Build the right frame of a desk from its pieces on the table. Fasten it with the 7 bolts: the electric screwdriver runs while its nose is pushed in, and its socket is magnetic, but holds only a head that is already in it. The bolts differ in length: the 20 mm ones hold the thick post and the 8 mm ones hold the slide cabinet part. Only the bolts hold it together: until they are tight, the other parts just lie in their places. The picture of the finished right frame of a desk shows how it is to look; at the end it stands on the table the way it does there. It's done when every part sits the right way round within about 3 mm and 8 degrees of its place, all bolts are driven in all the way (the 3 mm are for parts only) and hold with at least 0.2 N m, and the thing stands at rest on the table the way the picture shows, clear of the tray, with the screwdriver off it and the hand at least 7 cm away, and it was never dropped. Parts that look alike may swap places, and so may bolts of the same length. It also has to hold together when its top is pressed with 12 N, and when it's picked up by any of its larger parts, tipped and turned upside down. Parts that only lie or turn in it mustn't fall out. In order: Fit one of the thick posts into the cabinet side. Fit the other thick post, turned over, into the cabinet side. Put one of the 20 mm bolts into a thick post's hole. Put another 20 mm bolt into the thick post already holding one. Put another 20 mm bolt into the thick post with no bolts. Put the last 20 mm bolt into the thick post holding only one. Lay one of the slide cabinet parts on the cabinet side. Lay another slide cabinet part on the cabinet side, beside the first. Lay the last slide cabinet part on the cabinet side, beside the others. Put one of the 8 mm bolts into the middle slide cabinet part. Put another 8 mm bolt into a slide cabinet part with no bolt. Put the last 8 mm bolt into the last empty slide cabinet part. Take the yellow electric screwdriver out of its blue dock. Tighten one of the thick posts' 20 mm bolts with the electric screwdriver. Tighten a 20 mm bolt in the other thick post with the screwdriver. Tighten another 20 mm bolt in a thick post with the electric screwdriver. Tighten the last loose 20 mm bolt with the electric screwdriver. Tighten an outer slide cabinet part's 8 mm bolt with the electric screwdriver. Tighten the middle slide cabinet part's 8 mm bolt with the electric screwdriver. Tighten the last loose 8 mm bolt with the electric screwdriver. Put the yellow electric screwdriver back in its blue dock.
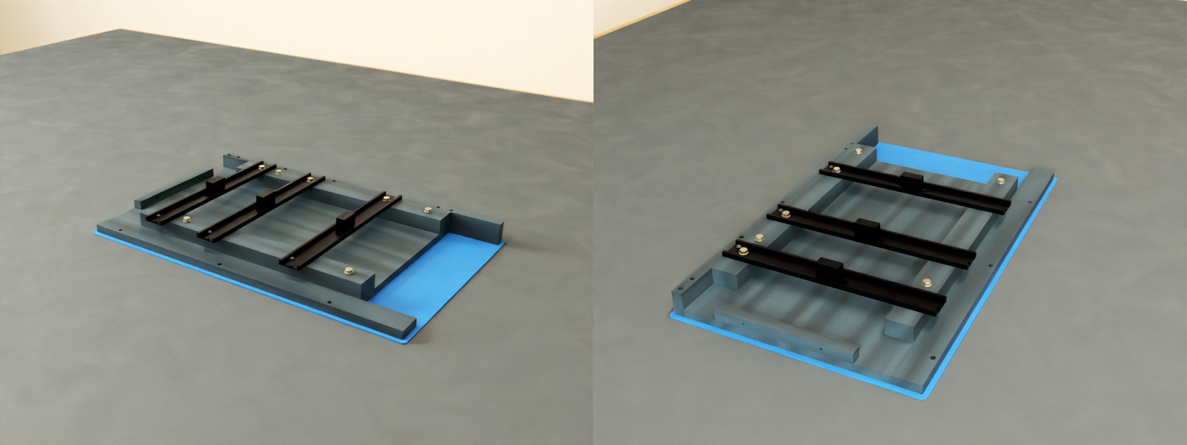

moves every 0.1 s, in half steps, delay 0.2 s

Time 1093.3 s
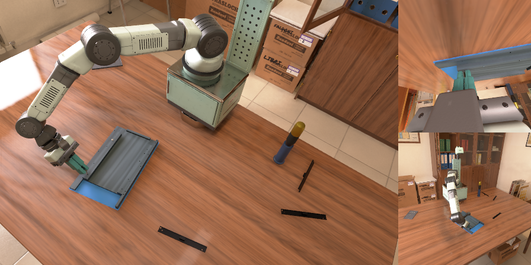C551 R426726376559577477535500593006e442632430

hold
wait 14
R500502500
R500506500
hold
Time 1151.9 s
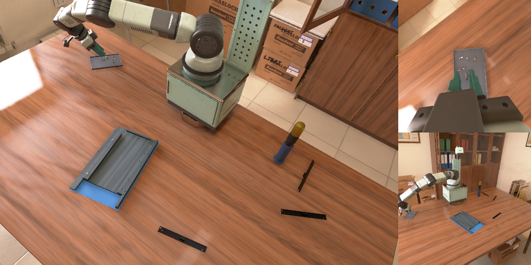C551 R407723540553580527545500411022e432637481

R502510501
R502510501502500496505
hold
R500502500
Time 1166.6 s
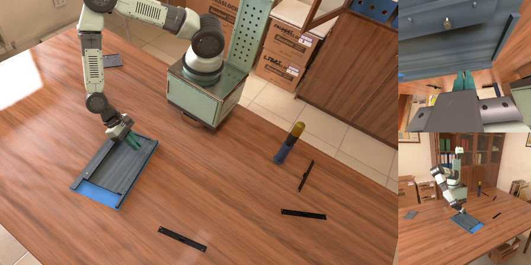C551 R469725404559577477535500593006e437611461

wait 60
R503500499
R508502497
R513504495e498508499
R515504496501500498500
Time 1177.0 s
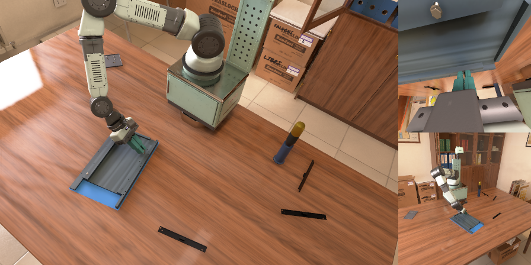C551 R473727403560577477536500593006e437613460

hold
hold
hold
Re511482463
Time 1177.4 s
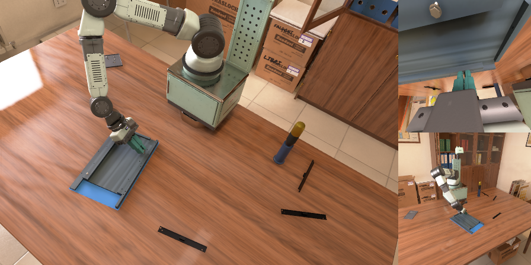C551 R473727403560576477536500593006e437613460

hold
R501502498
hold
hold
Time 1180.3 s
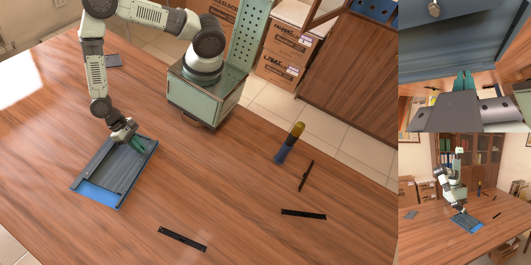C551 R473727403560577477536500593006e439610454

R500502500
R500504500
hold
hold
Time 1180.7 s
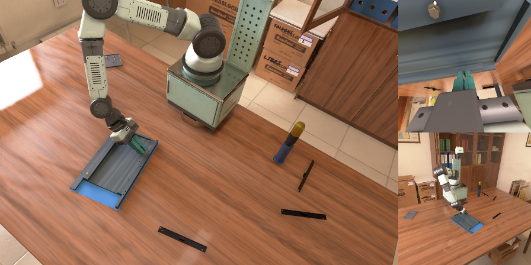C551 R473728403560577477536500593006e439610454

R500502500
hold
R500502500
R500502500
hold
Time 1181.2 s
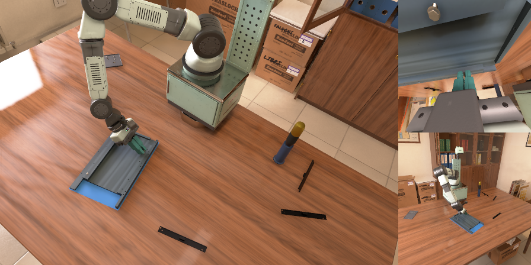C551 R473728403560577477536500593006e438611454

hold
hold
hold
hold
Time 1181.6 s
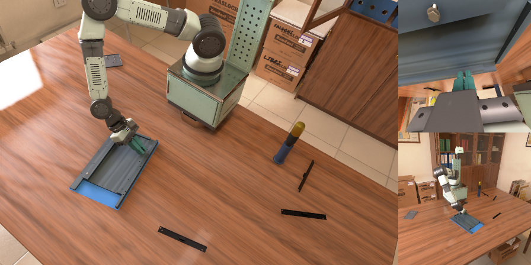C551 R473728403560577477536500593006e438611454

Re512486472
hold
hold
hold
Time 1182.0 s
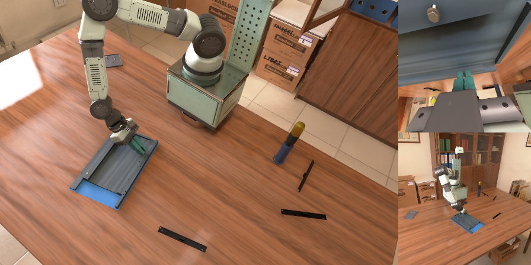C551 R473728403560577477536500593006e440609450

R500500500500500500505
hold
R500500500500500500503
hold
hold
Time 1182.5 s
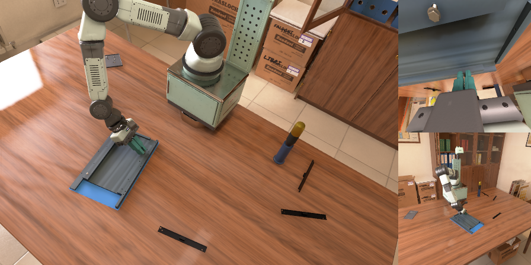C551 R473728403560577477536500593011e440609450

hold
hold
hold
R500498500500500500504
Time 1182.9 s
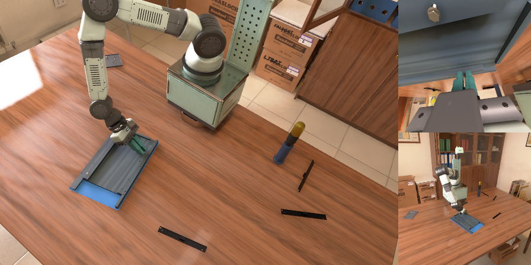C551 R473728403560577477536500593008e440609450

R500496500
R502490501500500500507
R502486501
R500484500
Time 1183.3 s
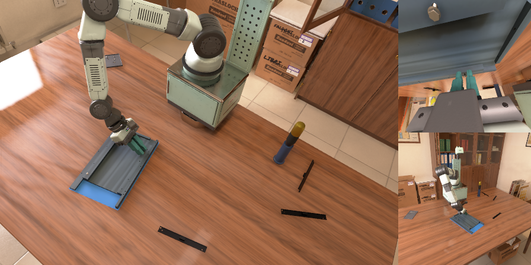C551 R473728403560577477536500593016e440608450

R500486500
R500490500
hold
R500498500500500500505
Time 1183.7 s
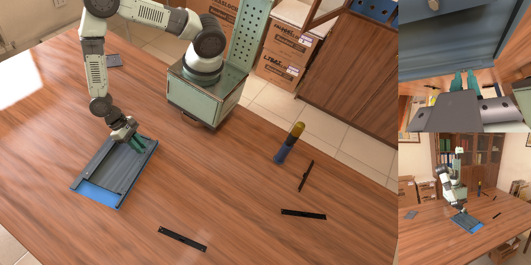C551 R474725403560577477536500593016e441606451

R500500500
hold
R500500500500500500497
hold
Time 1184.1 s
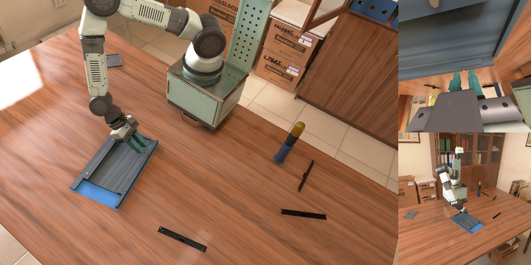C551 R474724403560577477536500593021e441606451

hold
hold
hold
hold
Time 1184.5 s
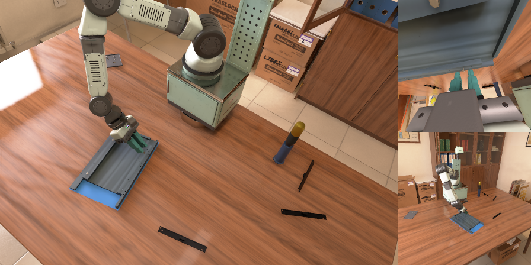C551 R474724403560577477536500593018e441605451

hold
hold
hold
hold
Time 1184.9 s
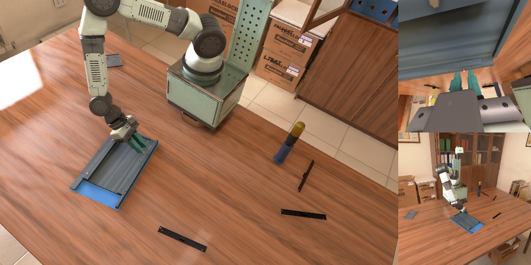C551 R474724403560577477536500593018e441605451

hold
hold
hold
hold
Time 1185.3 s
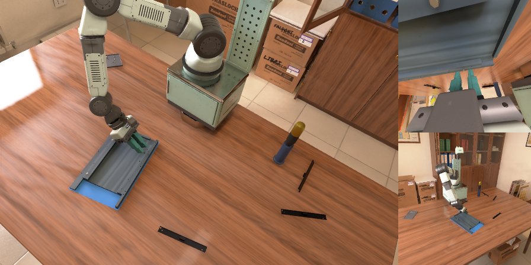C551 R474724403560577477536500593018e441605451

hold
hold
hold
hold
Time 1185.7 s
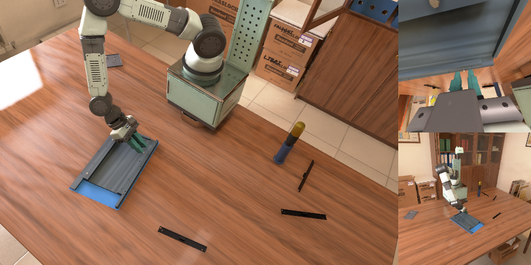C551 R474724403560577477536500593018e441605451

hold
hold
hold
hold
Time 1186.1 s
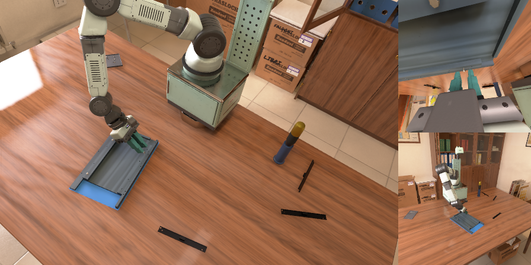C551 R474724403560577477536500593018e441605451

hold
hold
hold
hold
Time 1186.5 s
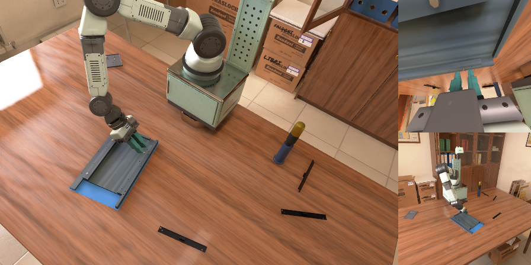C551 R474724403560577477536500593018e441605451

hold
hold
hold
hold
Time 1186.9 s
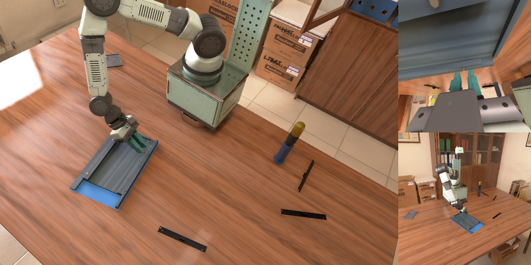C551 R474724403560577477536500593018e441605451

hold
hold
hold
hold
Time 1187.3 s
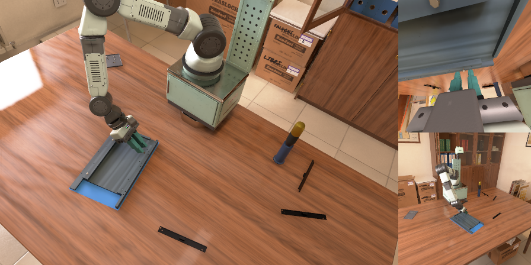C551 R474724403560577477536500593018e441605451

hold
hold
hold
hold
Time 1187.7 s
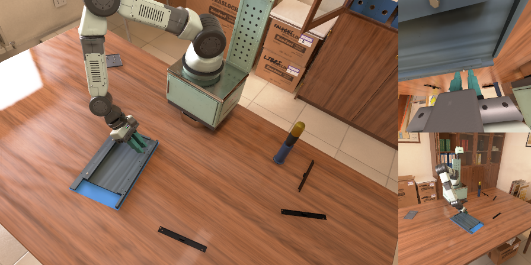C551 R474724403560577477536500593018e441605451

hold
hold
hold
hold
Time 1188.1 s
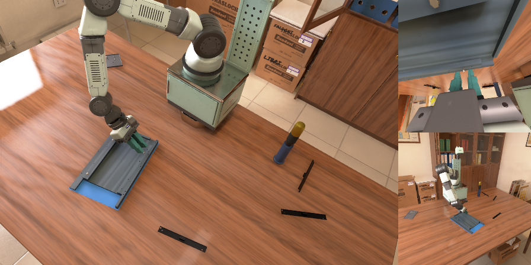C551 R474724403560577477536500593018e441605451

hold
hold
hold
hold
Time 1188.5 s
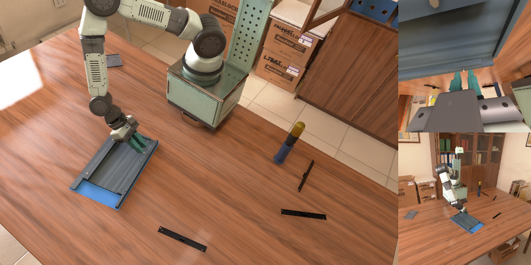C551 R474724403560577477536500593018e441605451

hold
hold
hold
hold
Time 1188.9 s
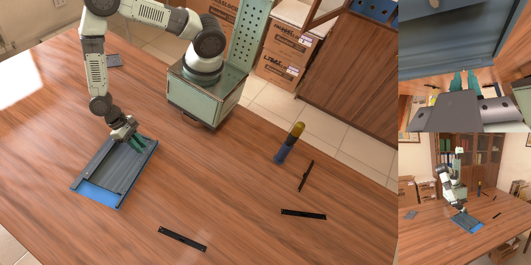C551 R474724403560577477536500593018e441605451

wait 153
R500498500
R497488501501496503500
R496474505500492504500
R495454513501484507500
R491434522502476510500
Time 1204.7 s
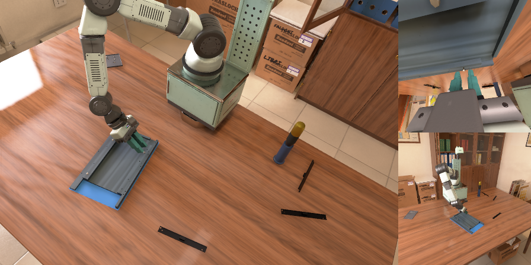C551 R473723403559578478534500594018e443602450

R486422533503470512500
R482420547503466514500
R476426557503462514500
R470430570503458514504
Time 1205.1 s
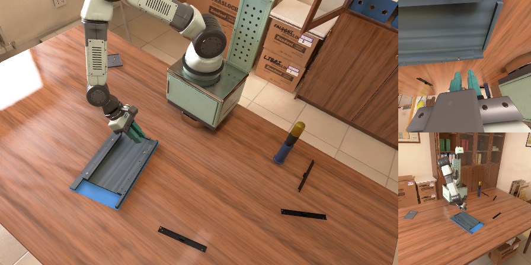C551 R471709408556582490517501599018e453586450

R467440577501456513500
R462446584499456513500
R461454588499454513500
R458462589497456512500e535464541
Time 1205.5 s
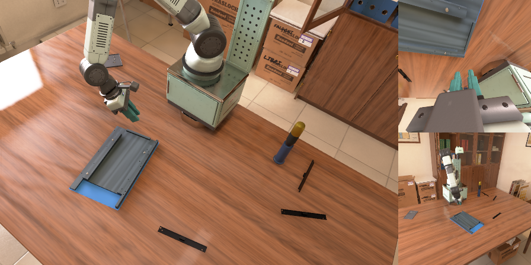C551 R465695423547588506486501599022e464572456

R459470591497456512500
R458474593495456511500
R458478593495456511503
R457484595496456509500
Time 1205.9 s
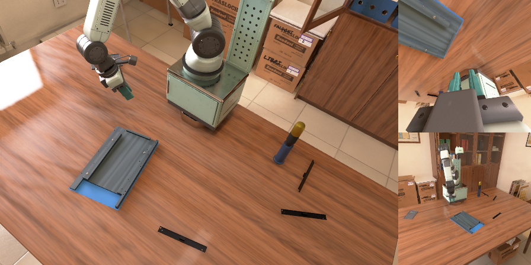C551 R456687442535592517456500590022e471565465

R457486597494456508500
R457490597492456508497
R457494595492456508500e520490550
R458498599492456508500
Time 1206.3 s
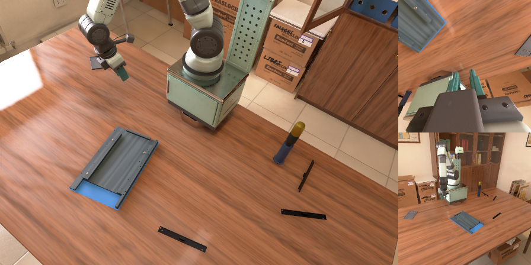C551 R447683462523595522430501571025e477561473

R458502598491456507500
R457506597491456507500
R456508599491456505500
R457512597490456504500
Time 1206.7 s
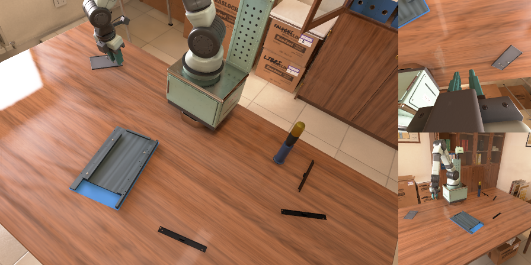C551 R438683483511597520411501545022e479561484

R458516593490458504504
R459520591490458502500
R460524589488456502500
R459530591488456502500e496548596
